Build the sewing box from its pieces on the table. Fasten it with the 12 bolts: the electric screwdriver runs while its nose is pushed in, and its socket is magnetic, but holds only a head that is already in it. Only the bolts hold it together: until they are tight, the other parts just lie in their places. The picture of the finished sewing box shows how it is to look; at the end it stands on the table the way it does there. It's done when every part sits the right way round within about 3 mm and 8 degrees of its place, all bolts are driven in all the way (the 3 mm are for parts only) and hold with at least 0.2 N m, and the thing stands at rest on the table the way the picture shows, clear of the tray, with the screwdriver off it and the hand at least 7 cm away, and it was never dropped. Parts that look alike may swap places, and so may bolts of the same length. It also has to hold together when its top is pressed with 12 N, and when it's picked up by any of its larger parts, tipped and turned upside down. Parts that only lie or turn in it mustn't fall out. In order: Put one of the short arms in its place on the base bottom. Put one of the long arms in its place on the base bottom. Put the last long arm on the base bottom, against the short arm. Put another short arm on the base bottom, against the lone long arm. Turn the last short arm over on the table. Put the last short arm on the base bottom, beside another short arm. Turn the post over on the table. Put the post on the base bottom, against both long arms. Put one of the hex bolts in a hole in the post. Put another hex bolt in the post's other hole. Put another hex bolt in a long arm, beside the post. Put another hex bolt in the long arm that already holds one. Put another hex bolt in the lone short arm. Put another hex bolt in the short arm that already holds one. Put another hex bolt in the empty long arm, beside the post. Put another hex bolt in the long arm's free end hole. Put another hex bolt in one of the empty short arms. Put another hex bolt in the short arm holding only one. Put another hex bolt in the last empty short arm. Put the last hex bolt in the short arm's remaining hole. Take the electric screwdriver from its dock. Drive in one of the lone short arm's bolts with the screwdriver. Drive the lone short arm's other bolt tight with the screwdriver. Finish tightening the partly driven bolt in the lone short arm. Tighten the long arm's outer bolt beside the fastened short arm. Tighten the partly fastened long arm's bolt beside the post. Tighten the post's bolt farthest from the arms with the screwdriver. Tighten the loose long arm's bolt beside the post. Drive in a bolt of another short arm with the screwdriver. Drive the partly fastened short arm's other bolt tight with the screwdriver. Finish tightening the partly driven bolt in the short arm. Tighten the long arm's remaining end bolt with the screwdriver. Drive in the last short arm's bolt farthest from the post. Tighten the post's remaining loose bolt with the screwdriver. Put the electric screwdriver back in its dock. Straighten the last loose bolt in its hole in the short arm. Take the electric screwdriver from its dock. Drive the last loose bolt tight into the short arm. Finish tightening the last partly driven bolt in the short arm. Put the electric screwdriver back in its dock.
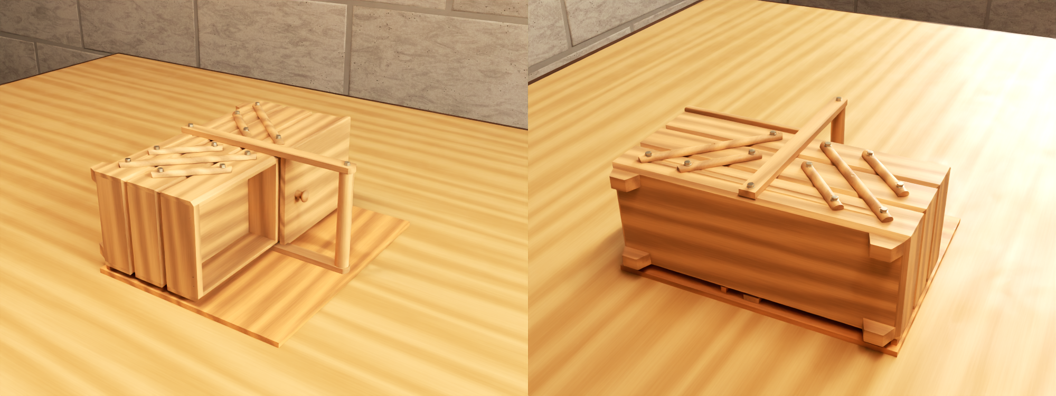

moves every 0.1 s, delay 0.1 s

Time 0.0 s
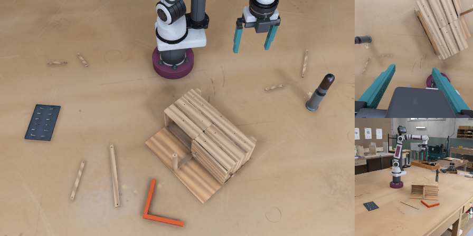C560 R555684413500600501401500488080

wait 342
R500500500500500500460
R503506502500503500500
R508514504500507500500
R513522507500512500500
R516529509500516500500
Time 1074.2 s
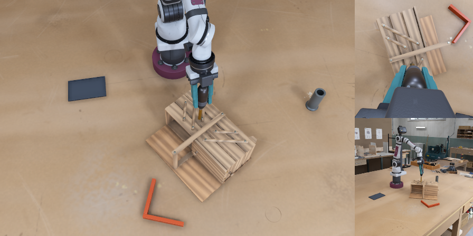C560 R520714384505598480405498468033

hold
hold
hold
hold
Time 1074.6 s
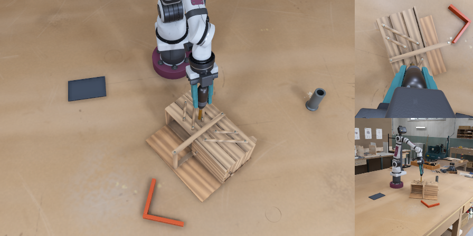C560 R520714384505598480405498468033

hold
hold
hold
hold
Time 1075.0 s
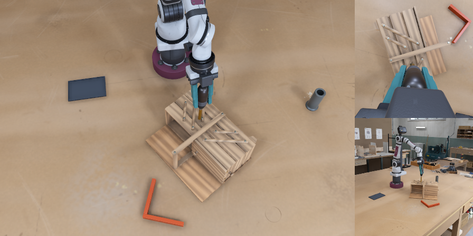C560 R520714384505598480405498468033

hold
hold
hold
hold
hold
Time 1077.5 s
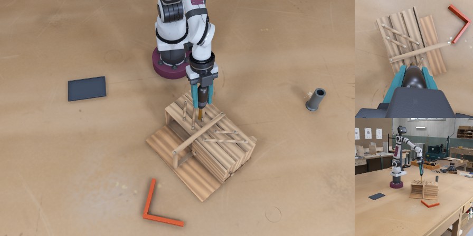C560 R520714384505598480405498468033

hold
hold
hold
hold
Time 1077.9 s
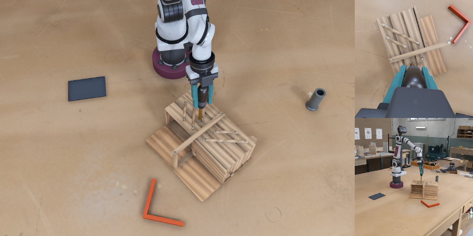C560 R520714384505598480405498468033

hold
hold
hold
hold
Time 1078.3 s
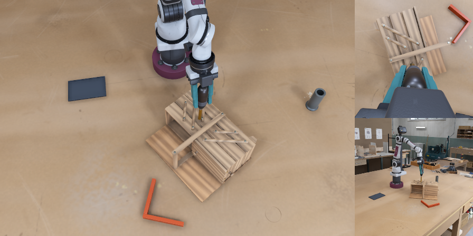C560 R520714384505598480405498468033

hold
hold
hold
hold
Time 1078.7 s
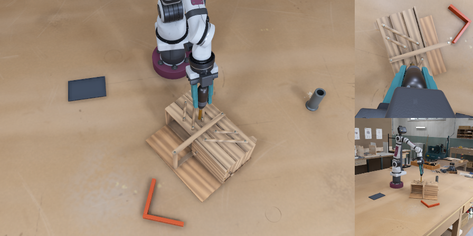C560 R520714384505598480405498468033

hold
hold
hold
hold
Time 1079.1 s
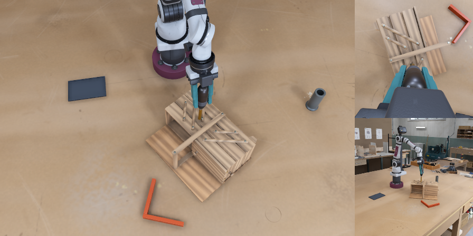C560 R520714384505598480405498468033

hold
hold
hold
hold
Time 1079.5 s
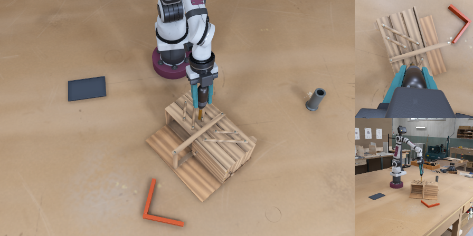C560 R520714384505598480405498468033

hold
hold
hold
hold
hold
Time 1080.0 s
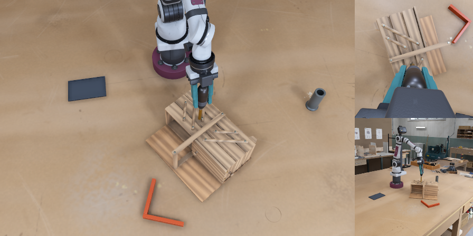C560 R520714384505598480405498468033

hold
hold
hold
hold
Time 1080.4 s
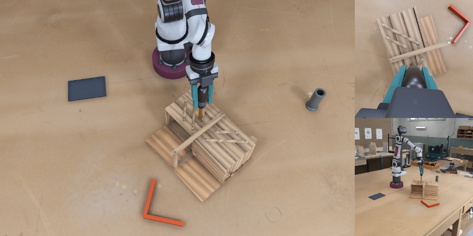C560 R520714384505598480405498468033

hold
hold
hold
hold
hold
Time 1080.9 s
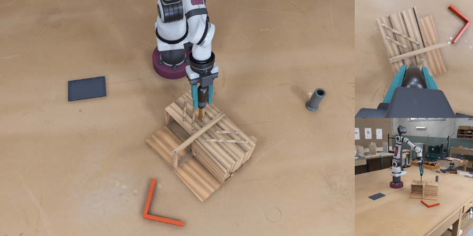C560 R520714384505598480405498468033

hold
hold
hold
hold
hold
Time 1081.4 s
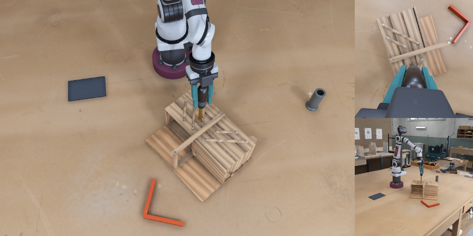C560 R520714384505598480405498468033

hold
R500499501
R498499501
R497497501
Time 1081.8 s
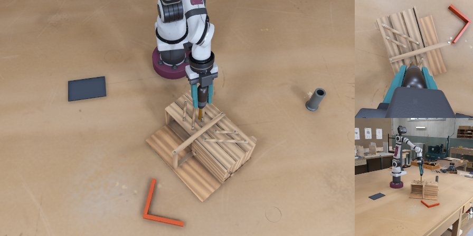C560 R520714384506598480405499468033

R497491501
R502487502
R514488503
R527492504
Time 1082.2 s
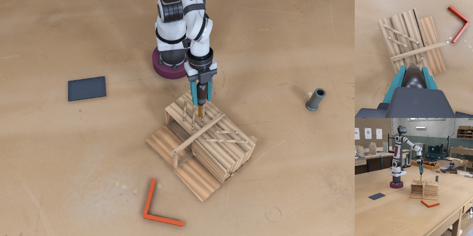C560 R522709385507598480405500468033

R537496505
R538499505
R531502505
R520504504
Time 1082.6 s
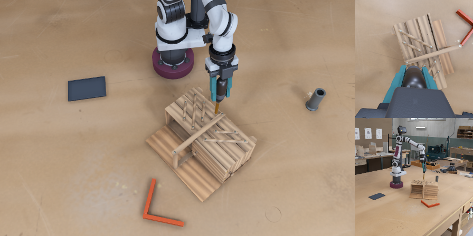C560 R536709388506598480405499468033

R509503501
R502501500
hold
hold
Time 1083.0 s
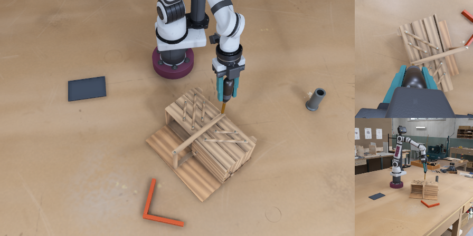C560 R539710388507598480405500468033

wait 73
R501500500
R502501500
R502501500
hold
hold
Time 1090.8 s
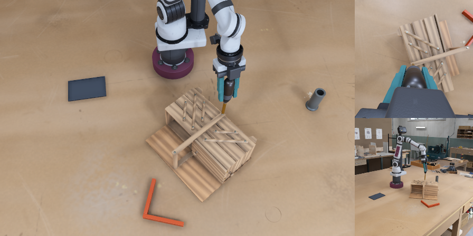C560 R539711388507598480405500468033

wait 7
R500501500
R500503500
R500504500
R500504500
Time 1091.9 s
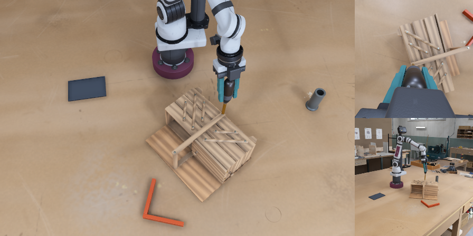C560 R539712388507598480405500468033

R499504500
hold
hold
R500503501
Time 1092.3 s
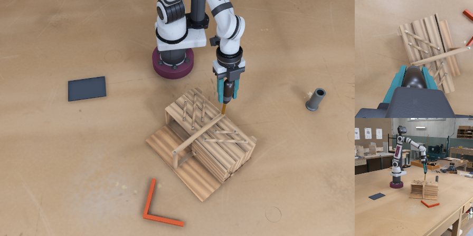C560 R539712388507598480405500468033

hold
hold
hold
hold
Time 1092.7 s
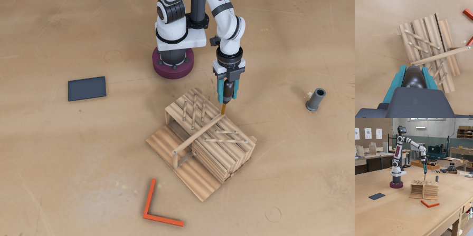C560 R539712388506598480405500468033

R501502500
hold
R500502500
hold
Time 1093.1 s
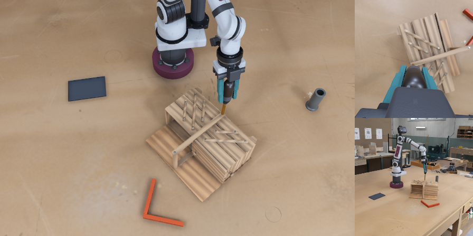C560 R539713388506598480405499468033

R500503500
hold
hold
hold
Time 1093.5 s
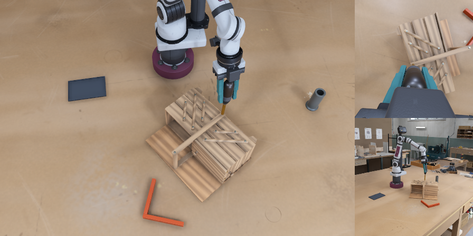C560 R539713388506598480405500468033

hold
hold
hold
hold
